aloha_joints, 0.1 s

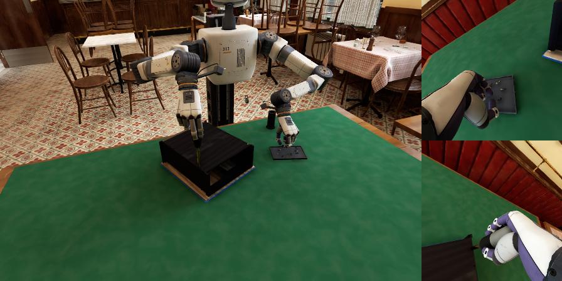R joints 90 49 -73 77 64 -78 42, 693 -349 1023, -2 5 -100, 97 -25 -3, 25, tips 15 23 124, 24 61 126, 7 65 126, -10 43 56, -22 42 51. L joints 61 33 -81 106 30 -74 85, 563 65 783, 2 -16 -99, -99 -11 0, 1, tips 18 -35 106, 18 -59 108, 7 -43 74, -10 -40 66, -21 -39 59. Torso joints 623. Base. Camera 1361 -492 1441, -80 22 -55, 29 96 -4
[1.072, 0.584, -1.417, 1.845, 0.524, -1.293, 1.486, 0.01, 0.018, -0.035, 0.106, 0.018, -0.059, 0.108, 0.007, -0.043, 0.074, -0.010, -0.040, 0.066, -0.021, -0.039, 0.059, 1.579, 0.854, -1.283, 1.337, 1.124, -1.362, 0.726, 0.26, 0.015, 0.023, 0.124, 0.024, 0.061, 0.126, 0.007, 0.065, 0.126, -0.010, 0.043, 0.056, -0.022, 0.042, 0.051, 0.623, 0.000, 0.000, 0.000]

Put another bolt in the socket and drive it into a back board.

[1.072, 0.586, -1.417, 1.848, 0.522, -1.293, 1.487, 0.01, 0.018, -0.035, 0.106, 0.018, -0.059, 0.108, 0.007, -0.043, 0.074, -0.010, -0.040, 0.066, -0.021, -0.039, 0.059, 1.591, 0.851, -1.277, 1.330, 1.128, -1.375, 0.717, 0.11, 0.017, 0.048, 0.116, 0.022, 0.051, 0.123, 0.006, 0.051, 0.121, -0.010, 0.043, 0.056, -0.022, 0.042, 0.051, 0.623, 0.000, 0.000, 0.000]
